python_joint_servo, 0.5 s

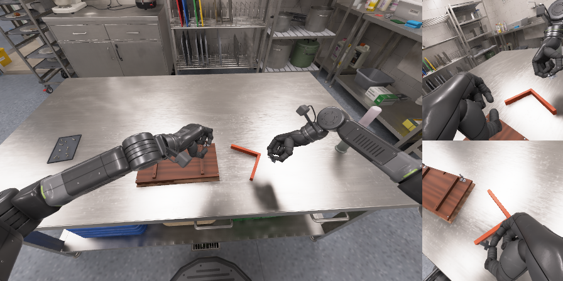R joints 51 57 -51 88 100 -74 25, 445 -247 95, -54 53 -65, 84 26 -49, 0, tips 17 37 105, 19 52 107, 6 45 66, -10 42 59, -21 41 53. L joints 55 38 -64 120 34 -46 54, 456 -21 170, 15 -49 -86, -80 46 -39, 4, tips 17 -33 107, 18 -61 108, 6 -43 74, -10 -40 66, -21 -39 59. Torso joints 272. Base. Camera 102 -7 600, 67 -4 -74, -6 -100 0
right.servo_j([0.882, 0.997, -0.886, 1.538, 1.743, -1.289, 0.438])
right.gripper.move(0.000)
right.move_thumb(0.017, 0.037, 0.105)
right.move_index(0.019, 0.052, 0.107)
right.move_middle(0.006, 0.045, 0.066)
right.move_ring(-0.010, 0.042, 0.059)
right.move_little(-0.021, 0.041, 0.053)
left.servo_j([0.956, 0.660, -1.125, 2.088, 0.591, -0.810, 0.942])
left.gripper.move(0.004)
left.move_thumb(0.017, -0.033, 0.107)
left.move_index(0.018, -0.061, 0.108)
left.move_middle(0.006, -0.043, 0.074)
left.move_ring(-0.010, -0.040, 0.066)
left.move_little(-0.021, -0.039, 0.059)
torso.move(0.272)
base.move(0.000, 0.000, 0.000)

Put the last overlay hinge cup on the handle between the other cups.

right.servo_j([0.897, 0.750, -0.887, 1.403, 1.888, -1.288, 0.390])
right.move_thumb(0.018, 0.039, 0.104)
right.move_index(0.019, 0.050, 0.106)
left.servo_j([1.082, 0.526, -1.211, 1.908, 0.833, -0.769, 0.767])
torso.move(0.271)
